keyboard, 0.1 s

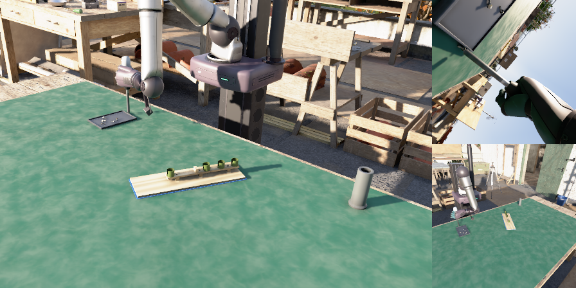R -299 471 1502, 1 3 100, -100 7 0, 0, tips 35 64 102, 20 38 68, 6 36 68, -9 32 64, -22 30 61. Base. Camera 604, 2 44 90, 100 -5 0

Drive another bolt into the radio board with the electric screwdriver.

-
